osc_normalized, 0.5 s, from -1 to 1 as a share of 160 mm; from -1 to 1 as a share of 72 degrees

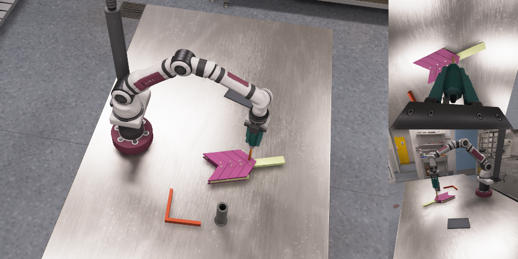R 487 -35 160, 0 0 -100, 98 -19 -1, 30. Camera 445 -1022 1514, -11 59 -80, 98 19 1

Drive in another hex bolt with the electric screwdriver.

[0.000, 0.000, 0.000, 0.000, 0.000, 0.000, 1.00]
